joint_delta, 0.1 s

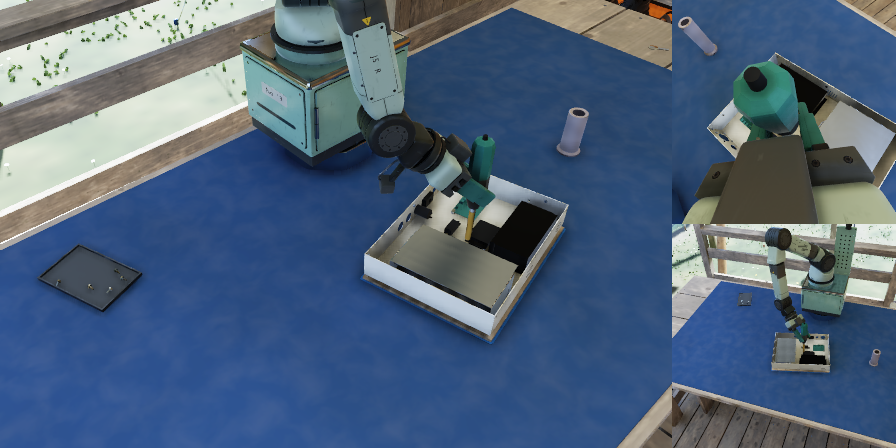R joints 38 48 17 130 -90 -36 3, 404 -22 135, 38 65 -66, 87 -50 0, 38. Camera 876 -760 830, -55 49 -68, 67 74 0

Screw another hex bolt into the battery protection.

R499503500500503502496490
